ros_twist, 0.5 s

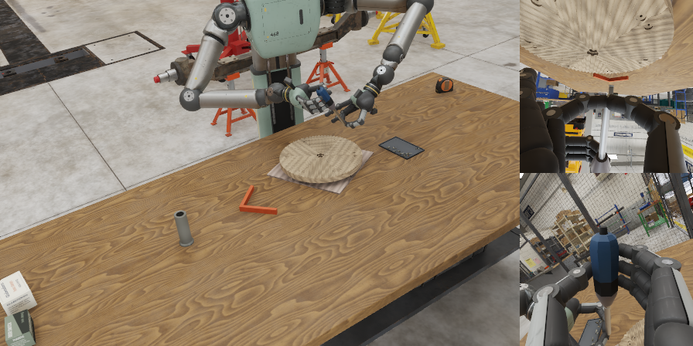R 569 -16 1045, 86 49 15, 50 -73 -46, 25, tips 0 -23 145, 23 21 147, 0 20 146, -23 19 146. L 551 66 907, 20 -75 -63, 97 26 0, 0, tips 0 9 129, 23 -88 140, 0 -5 131, -23 -88 140. Base. Camera 2112 -591 1801, -83 17 -53, 27 96 -11

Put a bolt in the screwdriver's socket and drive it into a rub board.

right_twist: {linear: {x: 0.000, y: 0.000, z: 0.000}, angular: {x: 0.00, y: 0.00, z: 0.00}}
right_gripper: {position: 0.010}
right_thumb: {thumb_x: 0.000, thumb_y: 0.000, thumb_z: 0.000}
right_index: {index_x: 0.000, index_y: 0.000, index_z: 0.000}
right_middle: {middle_x: 0.000, middle_y: 0.000, middle_z: 0.000}
right_ring: {ring_x: 0.000, ring_y: 0.000, ring_z: 0.000}
left_twist: {linear: {x: -0.003, y: 0.007, z: -0.011}, angular: {x: 0.00, y: 0.00, z: 0.00}}
left_gripper: {position: 0.000}
left_thumb: {thumb_x: 0.000, thumb_y: 0.000, thumb_z: 0.000}
left_index: {index_x: 0.000, index_y: 0.003, index_z: 0.002}
left_middle: {middle_x: 0.000, middle_y: 0.000, middle_z: 0.000}
left_ring: {ring_x: 0.000, ring_y: 0.000, ring_z: -0.001}
cmd_vel: {linear: {x: 0.000, y: 0.000}, angular: {z: 0.000}}
